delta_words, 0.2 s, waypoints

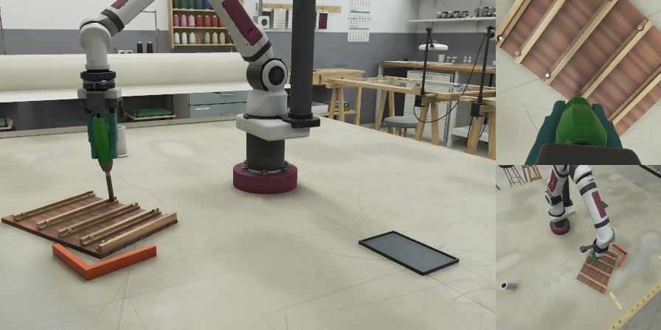R -306 241 985, 0 100 0, -100 0 -2, 29. Camera 379, 0 26 97, 100 0 0

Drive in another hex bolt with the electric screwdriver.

R right 1 down 2 near 11 tipaway 4 tipleft 1 close 29
